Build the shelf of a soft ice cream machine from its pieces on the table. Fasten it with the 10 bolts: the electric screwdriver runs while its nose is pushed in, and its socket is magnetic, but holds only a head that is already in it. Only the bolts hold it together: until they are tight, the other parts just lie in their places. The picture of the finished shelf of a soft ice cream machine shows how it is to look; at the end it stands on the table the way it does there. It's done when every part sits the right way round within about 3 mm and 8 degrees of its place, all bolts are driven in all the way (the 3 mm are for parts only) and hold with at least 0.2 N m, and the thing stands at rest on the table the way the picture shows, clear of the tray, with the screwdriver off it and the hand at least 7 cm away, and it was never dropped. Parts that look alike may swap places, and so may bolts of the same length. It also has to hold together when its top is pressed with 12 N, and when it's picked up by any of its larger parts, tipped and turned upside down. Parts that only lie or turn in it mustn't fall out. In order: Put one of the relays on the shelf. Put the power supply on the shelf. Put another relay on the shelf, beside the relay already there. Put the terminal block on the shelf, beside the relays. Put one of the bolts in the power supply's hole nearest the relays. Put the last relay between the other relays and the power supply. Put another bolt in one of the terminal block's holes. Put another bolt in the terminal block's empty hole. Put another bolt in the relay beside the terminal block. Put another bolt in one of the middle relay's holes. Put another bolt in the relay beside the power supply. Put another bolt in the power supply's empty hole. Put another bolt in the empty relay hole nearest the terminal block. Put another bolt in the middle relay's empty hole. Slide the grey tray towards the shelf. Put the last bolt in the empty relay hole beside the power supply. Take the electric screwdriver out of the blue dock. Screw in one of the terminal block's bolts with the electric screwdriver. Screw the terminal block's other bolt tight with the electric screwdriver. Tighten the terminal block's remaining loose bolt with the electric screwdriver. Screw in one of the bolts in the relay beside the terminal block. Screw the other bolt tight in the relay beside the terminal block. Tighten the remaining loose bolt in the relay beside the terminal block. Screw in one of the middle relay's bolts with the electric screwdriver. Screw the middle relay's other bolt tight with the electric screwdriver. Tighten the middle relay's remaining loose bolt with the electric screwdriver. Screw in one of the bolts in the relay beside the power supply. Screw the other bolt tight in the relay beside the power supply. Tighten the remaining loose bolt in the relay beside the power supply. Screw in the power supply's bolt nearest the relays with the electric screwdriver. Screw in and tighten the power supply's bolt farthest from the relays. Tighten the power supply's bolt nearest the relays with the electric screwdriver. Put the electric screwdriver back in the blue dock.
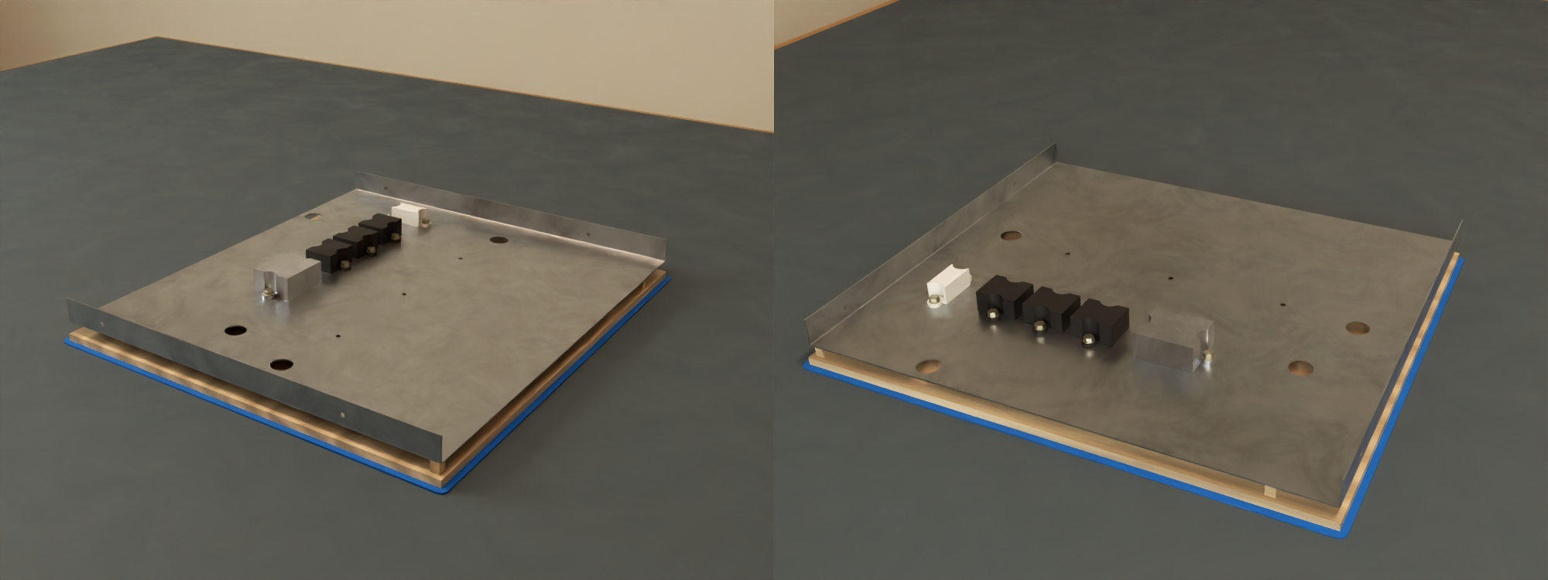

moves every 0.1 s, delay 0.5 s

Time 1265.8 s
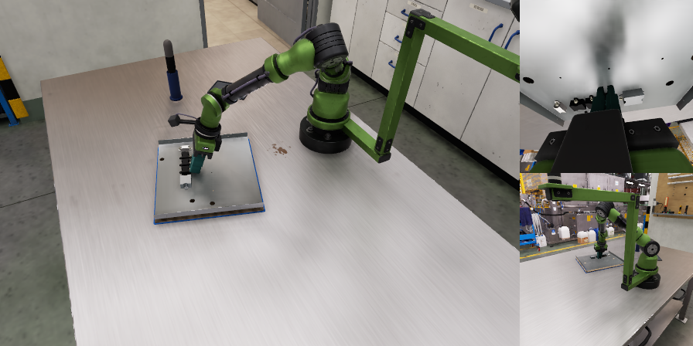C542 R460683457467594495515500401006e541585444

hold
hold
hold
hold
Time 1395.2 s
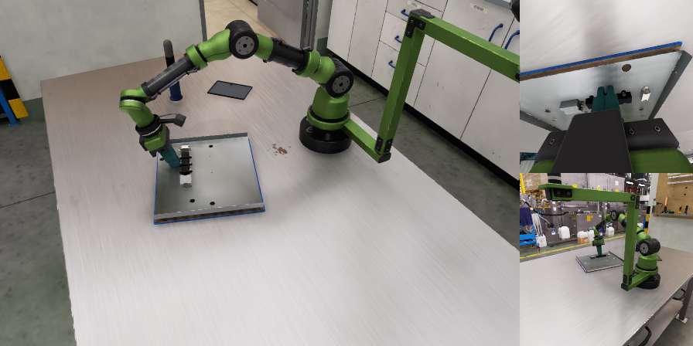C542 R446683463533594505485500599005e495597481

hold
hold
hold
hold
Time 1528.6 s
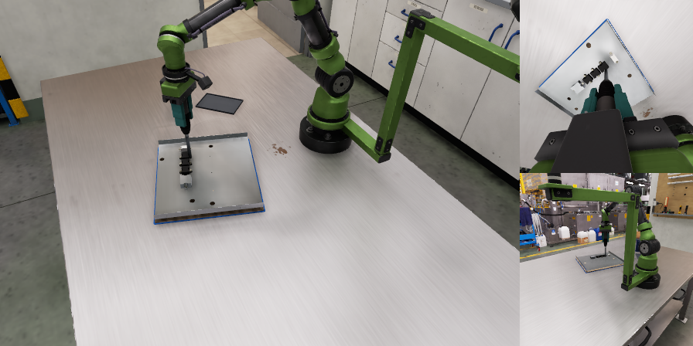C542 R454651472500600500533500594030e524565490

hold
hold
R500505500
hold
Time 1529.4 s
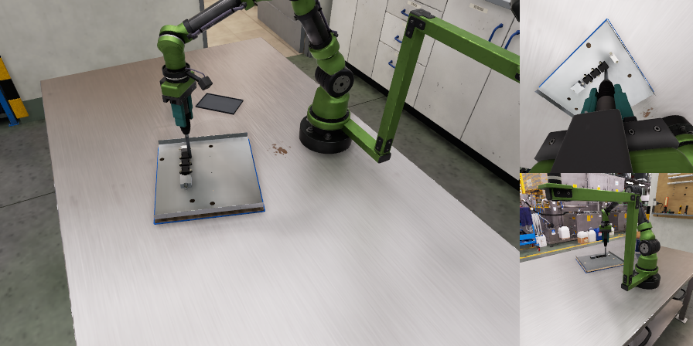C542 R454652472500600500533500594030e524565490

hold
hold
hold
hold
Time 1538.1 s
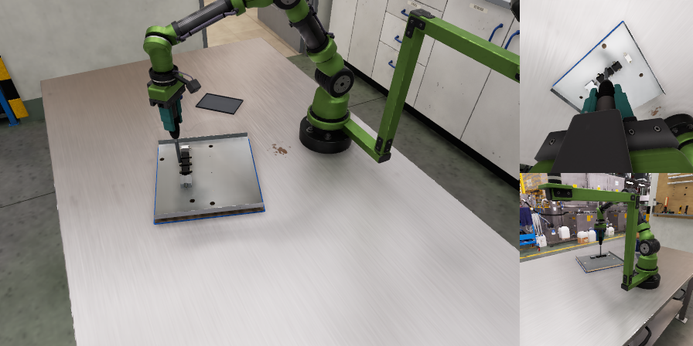C542 R449649463500600500533500594030e520569486

R502501501
R501501502
R500501503
R499501503
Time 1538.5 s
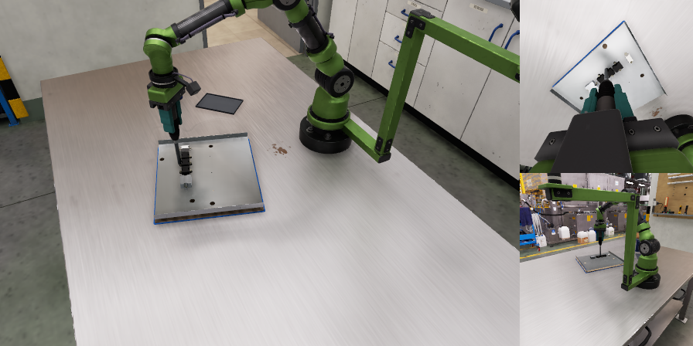C542 R449650463500600500533500594030e519569485

R498501501
hold
R499501499
R500501499
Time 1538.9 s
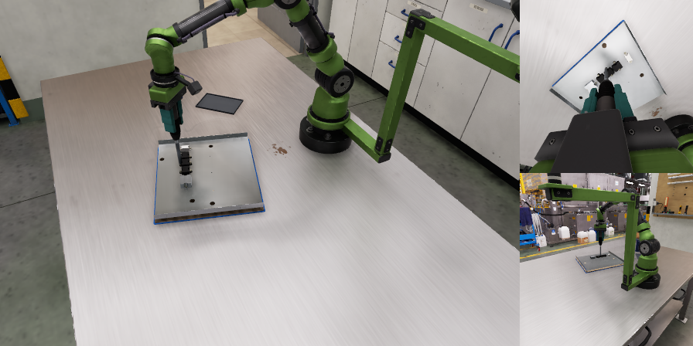C542 R449650463500600500533500594030e520569486

R500503499
R500505500e498501503
R500508500
R500507500
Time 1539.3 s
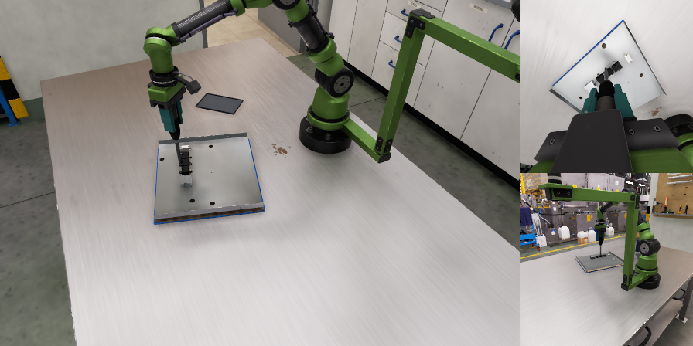C542 R449650463501600499533500594030e519569486

R500506500
hold
R500505500
hold
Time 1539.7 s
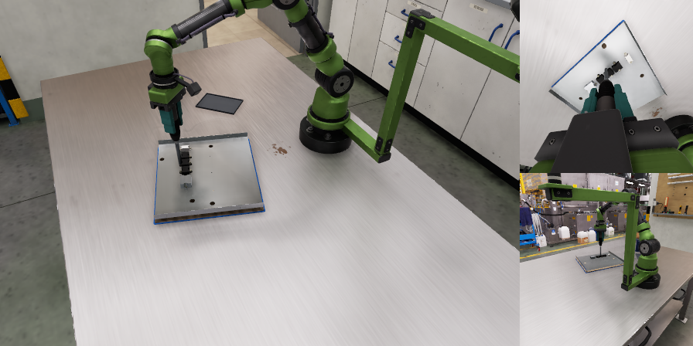C542 R449651463500600500533500594030e519569486

hold
hold
hold
hold
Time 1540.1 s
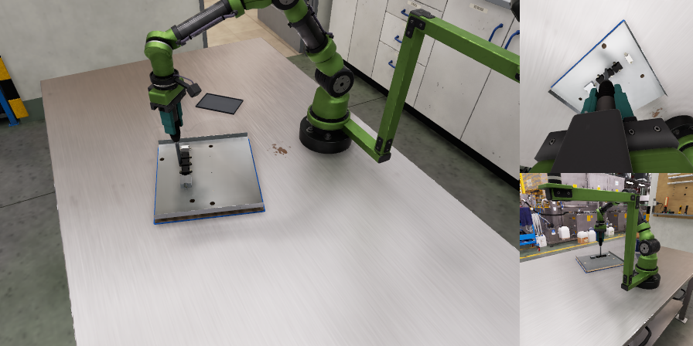C542 R449651463500600500533500594030e519569486

hold
hold
hold
hold
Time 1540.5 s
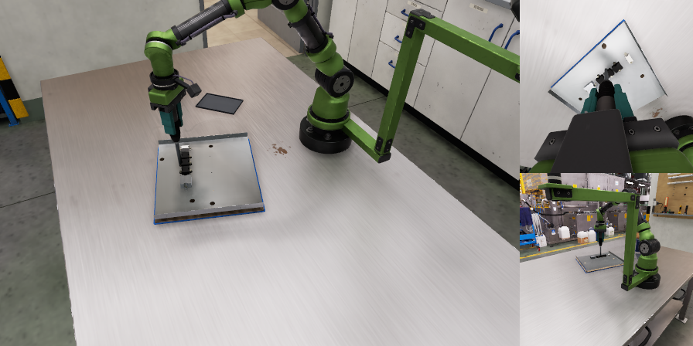C542 R449652463500600500533500594030e519570486

hold
hold
R500503500
R500498500
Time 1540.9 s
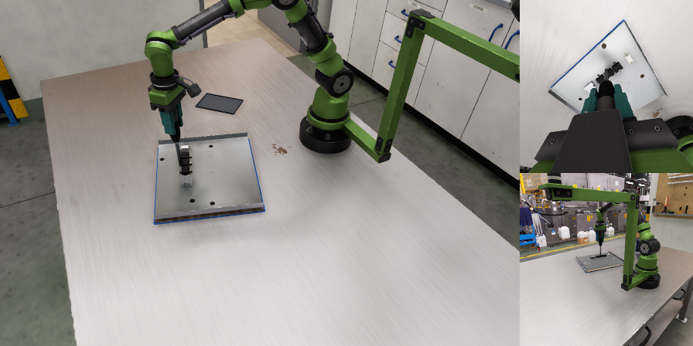C542 R449652463500600500533500594030e519570486

R500493500
R502489500
R505483501
R514488502
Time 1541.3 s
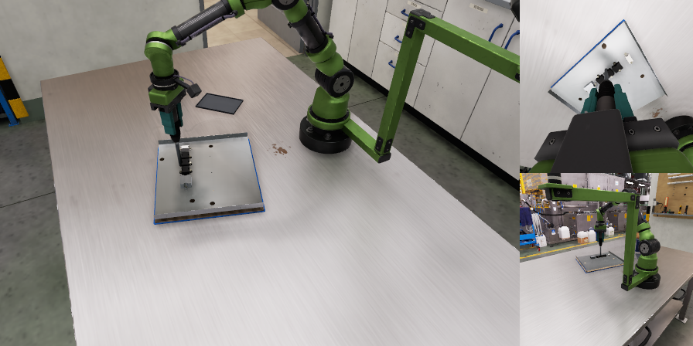C542 R449652463500600500533500594030e519570486

R521498503
R515504502
R506505501
R502503500
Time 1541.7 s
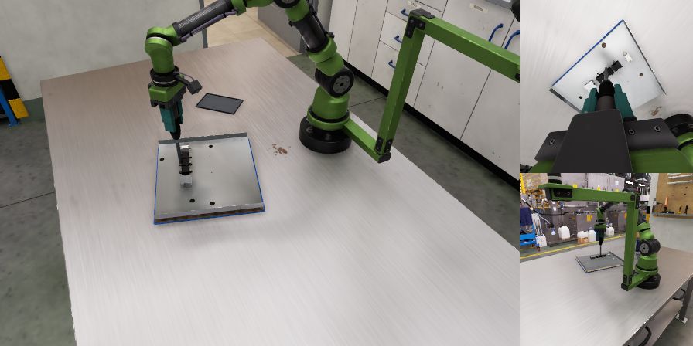C542 R449648463500600500533500594030e520569487

hold
hold
hold
hold
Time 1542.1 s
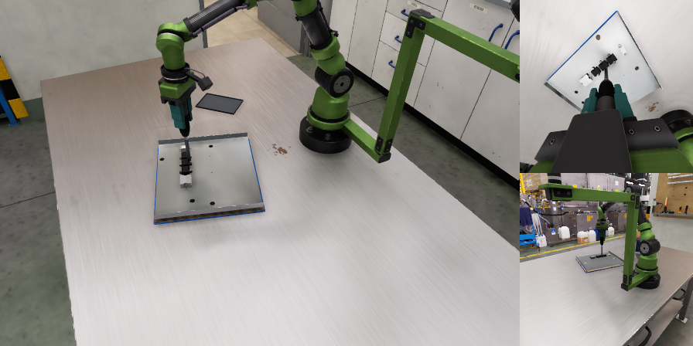C542 R456648464500600500533500594030e525565488

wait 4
R500502501
R501505501
R500504501
R499501502
R499501502
R498500501
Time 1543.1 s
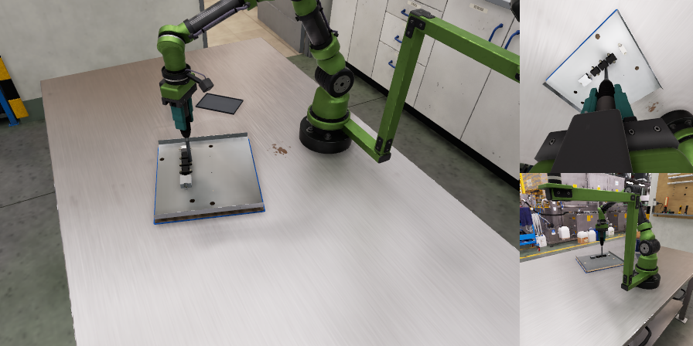C542 R456648464500600500533500594030e525565488

R498500500
R498500499
R499500498
R500500497
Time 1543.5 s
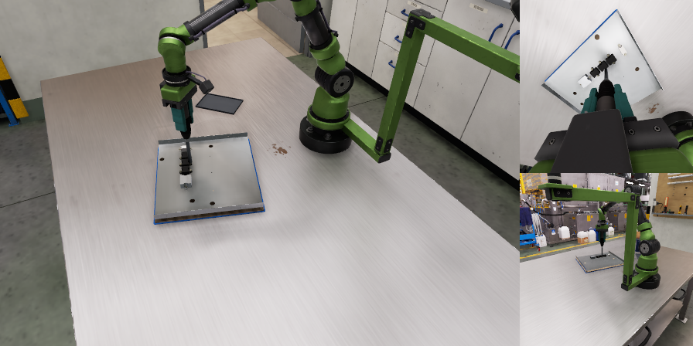C542 R456650464500600500533500594030e525565488

R501500498
R502500499
R501500500
R500500501
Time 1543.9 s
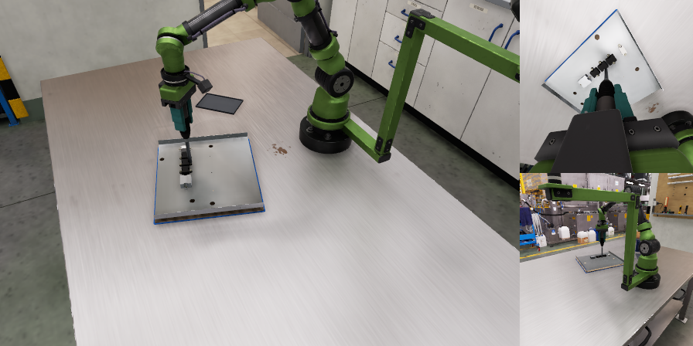C542 R456650464501600500533500594030e524566488

R499500501
R499502501
R499504500
R500507501
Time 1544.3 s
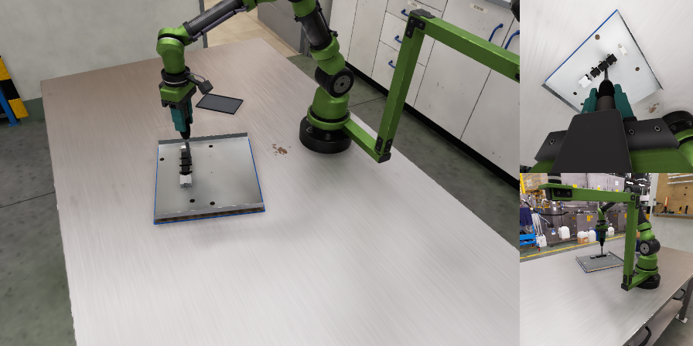C542 R456650464500600500533500594030e525566488

R500508500
hold
hold
hold
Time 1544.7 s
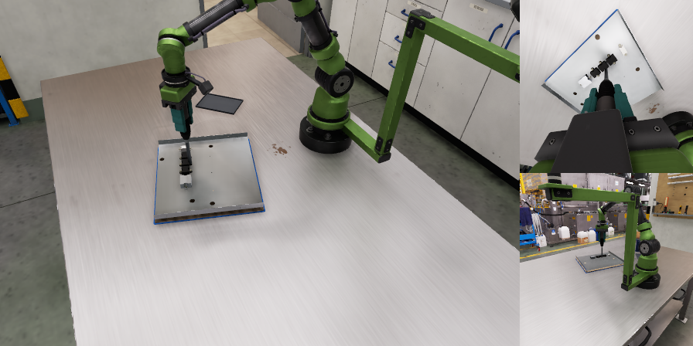C542 R456650464500600500533500594030e525566488

hold
hold
hold
hold
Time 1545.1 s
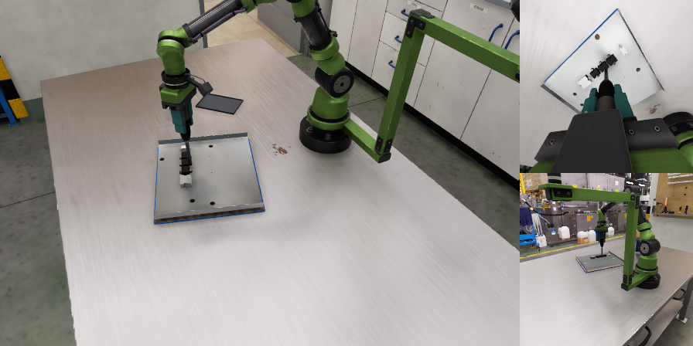C542 R456651464501600500533500594030e524566488

hold
hold
hold
hold
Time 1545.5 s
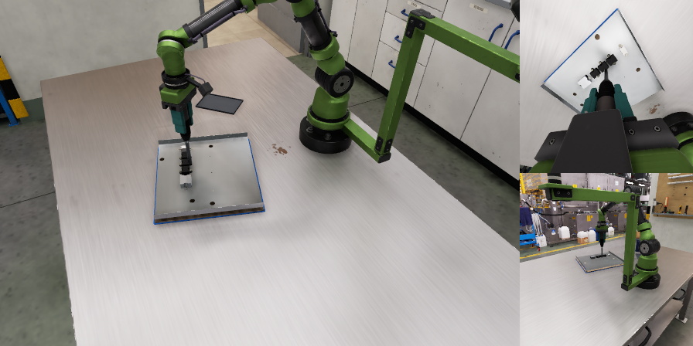C542 R456651464501600500533500594030e524566488

hold
hold
hold
hold
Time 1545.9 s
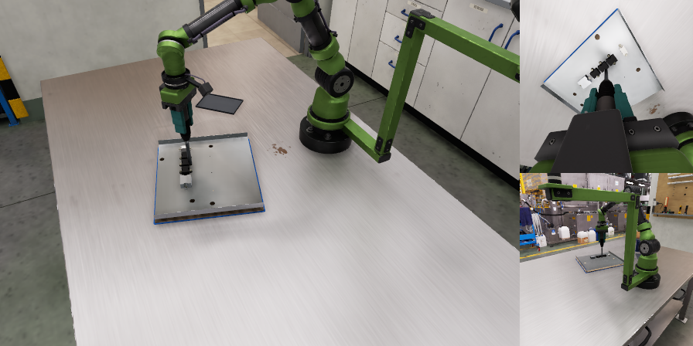C542 R456651464501600500533500594030e524566488

hold
R500505501
hold
hold
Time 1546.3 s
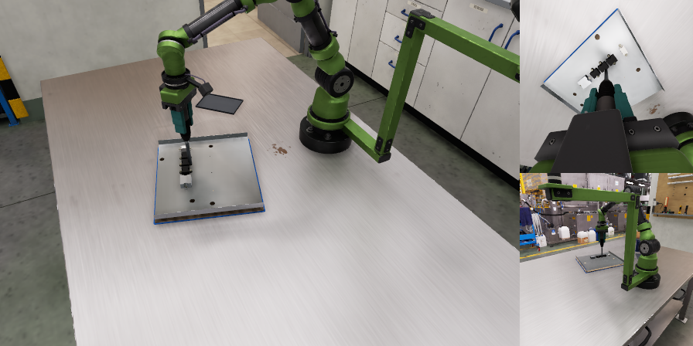C542 R456652464501600500533500594030e524566488

hold
hold
R500505500
hold
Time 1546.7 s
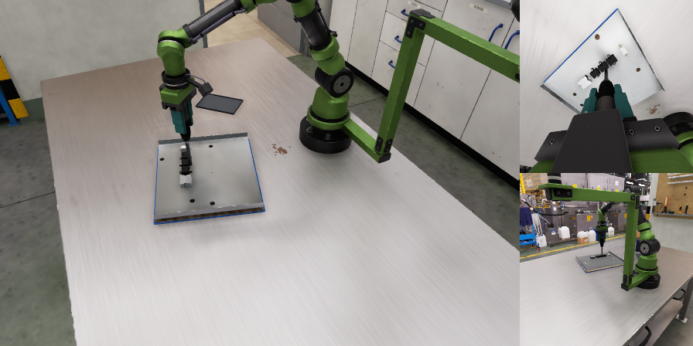C542 R456652464501600500533500594030e524566488

hold
hold
hold
hold
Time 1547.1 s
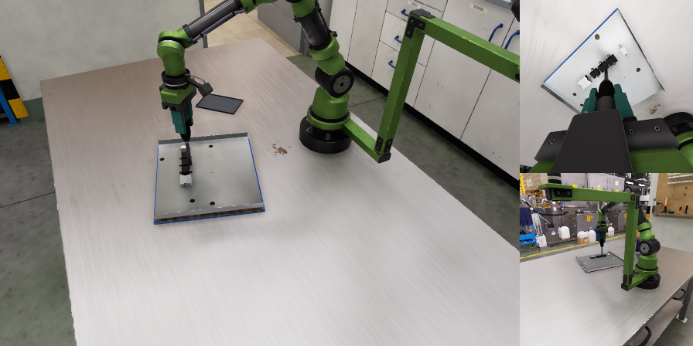C542 R456652464501600500533500594030e524566488

hold
R500505501
hold
hold
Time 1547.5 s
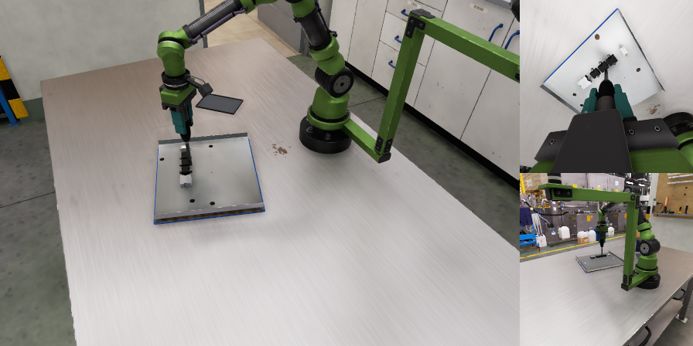C542 R456652464501600500533500594030e524566488

hold
hold
hold
hold
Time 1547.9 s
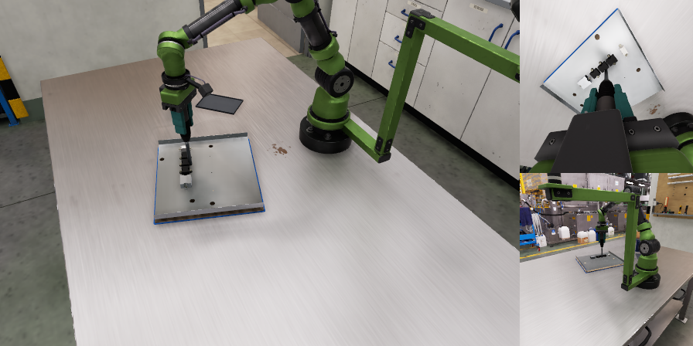C542 R456652464501600500533500594030e524566488

hold
hold
hold
hold
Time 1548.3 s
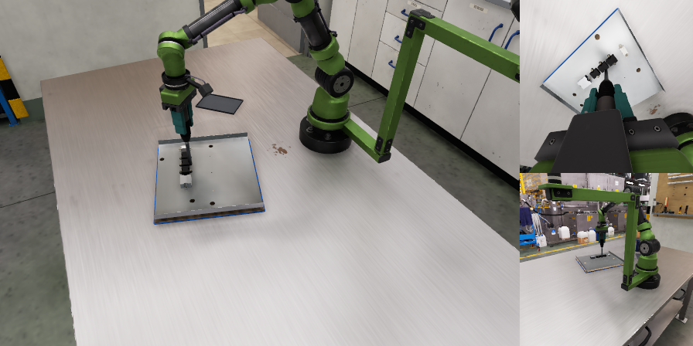C542 R456652464501600500533500594030e524566488

R501502500
R501497500
R500492500
R499487500
R493483499
R483490497
R480499497
R487505498
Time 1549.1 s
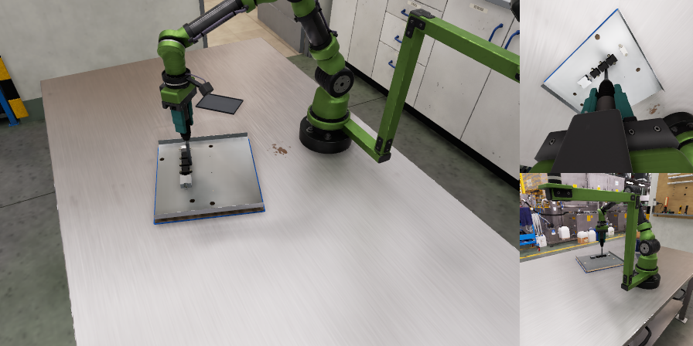C542 R456651464500600500533500594030e524566488

R494506499
hold
hold
R500499500
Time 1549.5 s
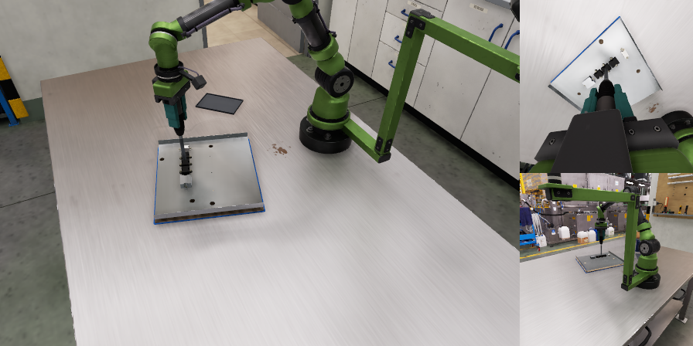C542 R452646464500600500533500594030e523567487

hold
hold
hold
hold
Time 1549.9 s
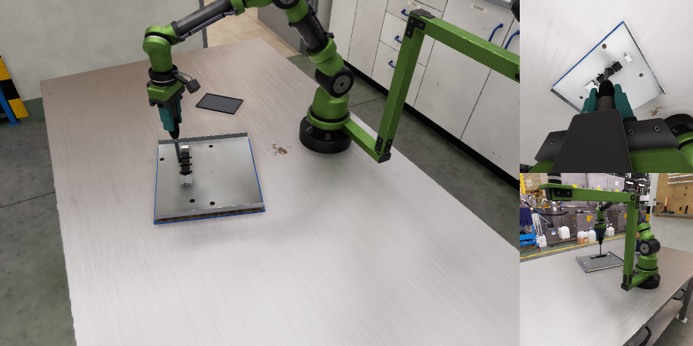C542 R448649463500600500533500594030e519569486

hold
R500500500
R501502500
R501504500
R501504500
R501505500
R500507500
R500509500
hold
R500506500
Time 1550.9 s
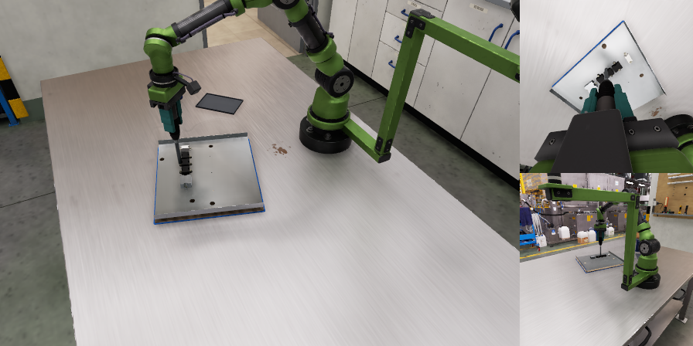C542 R449650463500600500533500594030e519569486

hold
hold
R500505500
hold
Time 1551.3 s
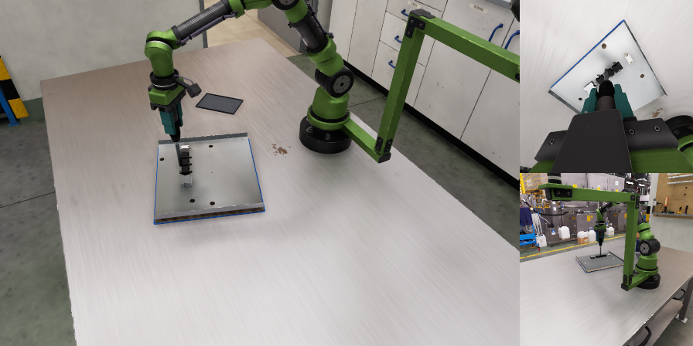C542 R449652463500600500533500594030e519570486

hold
hold
R500505500
hold
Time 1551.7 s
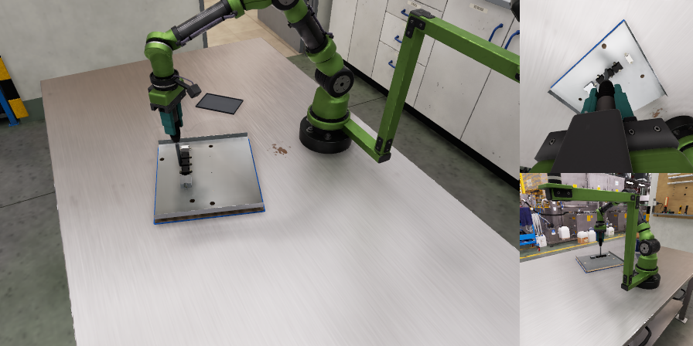C542 R449652463500600500533500594030e519570486

hold
R500505500
hold
hold
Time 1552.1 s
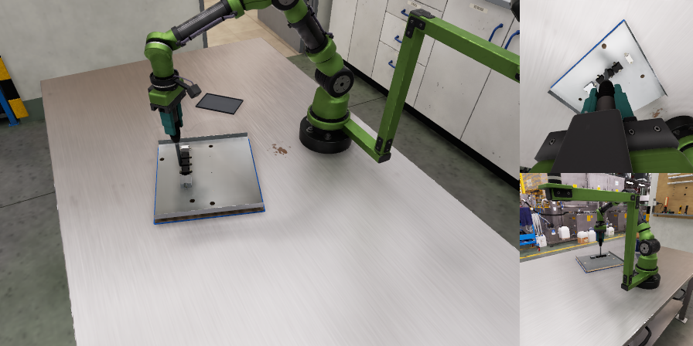C542 R449652463500600500533500594030e519570486

hold
hold
hold
hold
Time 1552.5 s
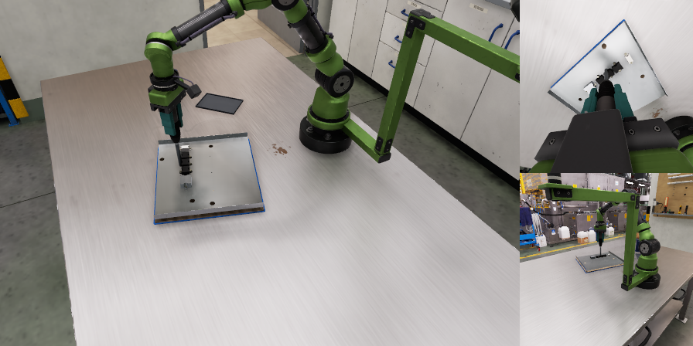C542 R449652463501600500533500594030e519570486

hold
hold
hold
hold
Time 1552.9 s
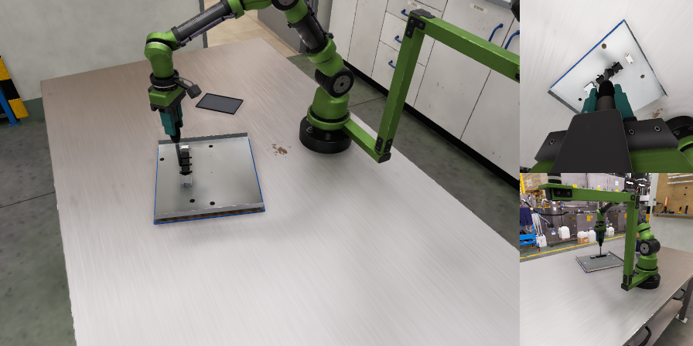C542 R449652463501600500533500594030e518570486

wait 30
R500502500
R500497501
R501491500
R501486498
R501484491
R502491480
R503499478
R502505486
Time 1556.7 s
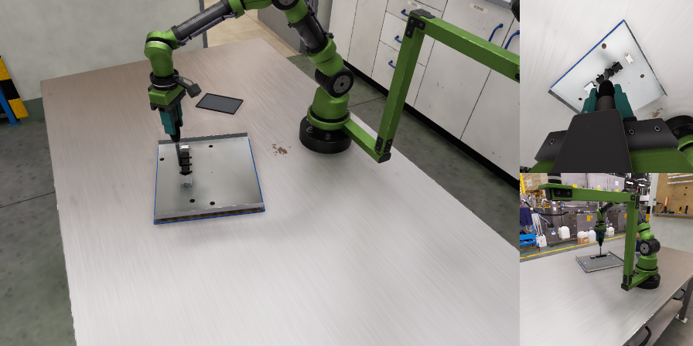C542 R449652463500600500533500594030e519569486

R500506495
R500503499
hold
hold
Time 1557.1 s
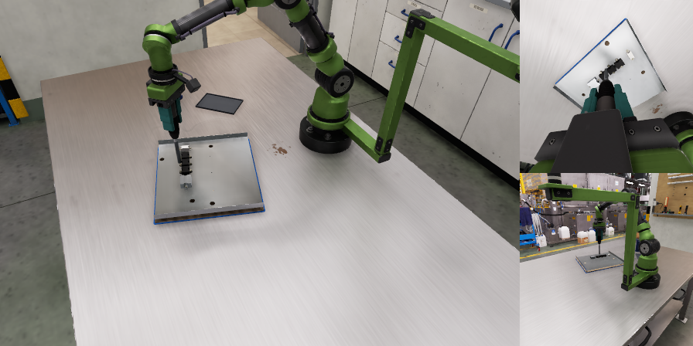C542 R449647459500600500533500594030e520569485

R500499500
hold
hold
hold
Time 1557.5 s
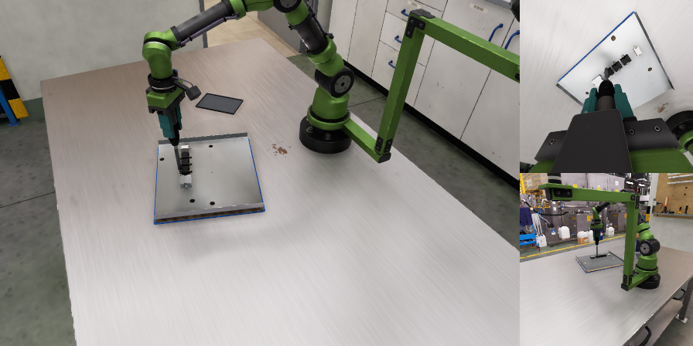C542 R450649455500600500533500594030e519570483

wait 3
R500501500
R499504500
R499504500
R501502499
R502501499
R503501499
R502501500
R502501501
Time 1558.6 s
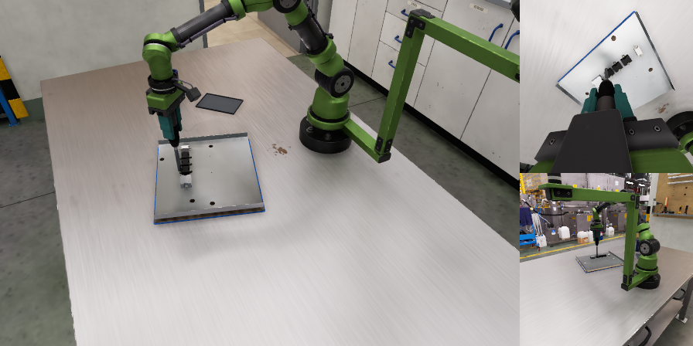C542 R450650455500600500533500594030e519570483

R501500502
R499500503
R498500502
R497500501
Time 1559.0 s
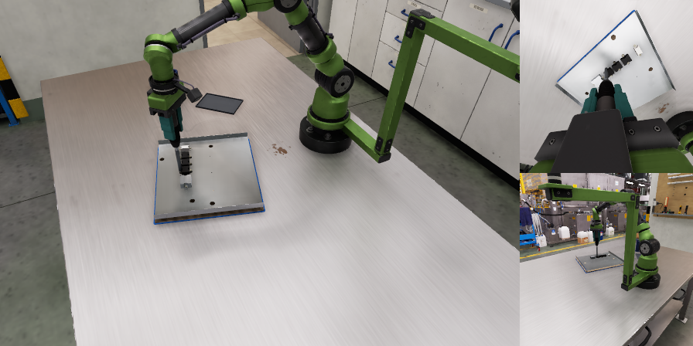C542 R450650455500600500533500594030e519570483

R498500500
R500500499
R501501499
R500503499
